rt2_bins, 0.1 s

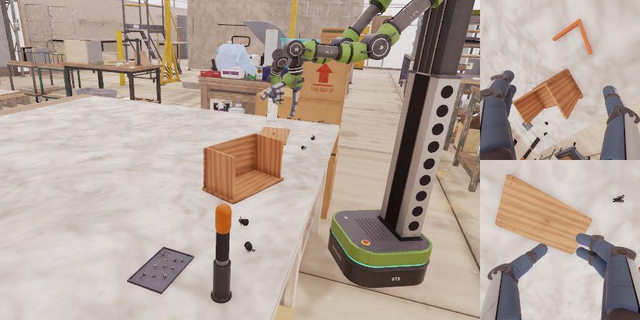R 638 -195 207, -10 11 -99, -20 97 12, 41, tips 0 -27 144, 12 31 146, -12 31 146. L 727 220 271, 48 0 -88, -88 0 -48, 126, tips 0 75 145, 12 -74 147, -12 -74 147. Base. Camera 1080 1645 565, -13 -93 -35, -99 12 4

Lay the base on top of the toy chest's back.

0 127 125 125 131 127 156 191 128 129 127 128 126 127 128 126 127 128 128 128 128 128 128 0 128 128 128 128 128 128 128 128 128 128 128 128
